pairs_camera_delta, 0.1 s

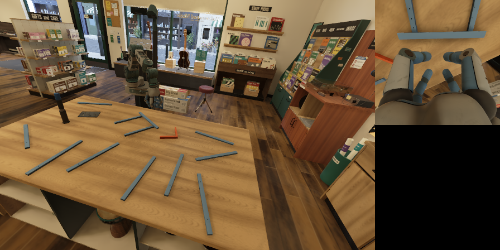R -277 -158 1284, -7 84 53, 10 -52 85, 46, tips 0 -33 158, 32 0 157, 0 32 157, -32 0 157. Base. Camera 695, 10 -85 -51

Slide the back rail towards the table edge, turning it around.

position x=-11 y=-1 z=+4 rotation rx=-1.1 ry=-1.4 rz=+1.2 grip=+1 thumb thumb_x=+0 thumb_y=+0 thumb_z=+0 index index_x=+0 index_y=+0 index_z=+0 middle middle_x=+0 middle_y=+0 middle_z=+0 ring ring_x=+0 ring_y=+0 ring_z=+0
